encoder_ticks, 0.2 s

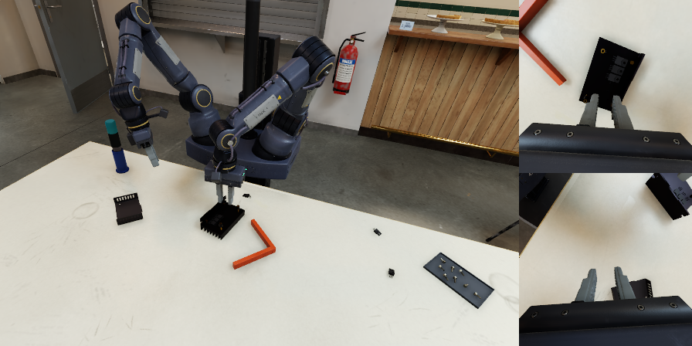R joints 24 21 32 111 -18 52 -113, 408 -170 885, 0 29 -96, 77 61 18, 28. L joints -4 36 18 104 -38 55 -130, 445 106 837, 1 1 -100, 9 -100 -1, 22. Torso joints 430. Base. Camera 1065 396 1420, -78 -24 -57, -33 94 6
2326,2285,2408,3315,1843,2644,763,28,2004,2462,2253,3228,1615,2673,574,22,430,0,0,2048

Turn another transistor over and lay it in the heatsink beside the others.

2344,2286,2400,3312,1934,2628,850,28,1977,2422,2215,3294,1640,2633,760,27,430,0,0,2048
